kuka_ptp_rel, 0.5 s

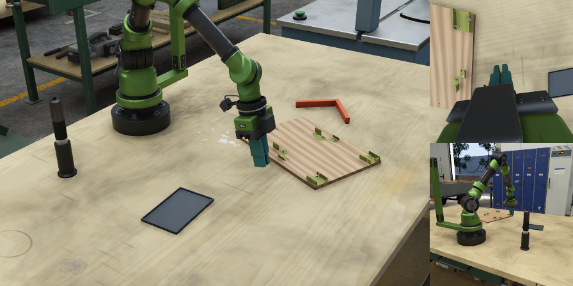R joints 35 33 32 106 -38 41 0, 457 -72 820, 22 0 -98, 1 -100 1, 6. Camera 1064 -1059 1503, -53 70 -48, 80 59 -2

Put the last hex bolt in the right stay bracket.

PTP_REL {A1 -12.32, A2 9.33, A3 4.31, A4 -11.31, A5 -10.27, A6 19.69, A7 -21.55}
GRIP(0.0)
